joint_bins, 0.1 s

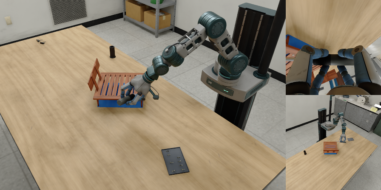R joints -36 58 29 105 16 11 4, 654 -180 924, 40 -45 -79, 70 -41 59, 42, tips 0 -31 156, 30 0 157, 0 30 157, -30 0 156. Torso joints 581. Base. Camera 1289 658 1746, -52 -60 -61, -75 66 0

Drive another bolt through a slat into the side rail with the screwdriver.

128 132 129 128 136 120 142 43 128 128 128 128 128 128 128 128 128 128 128 128 128 128 128 128
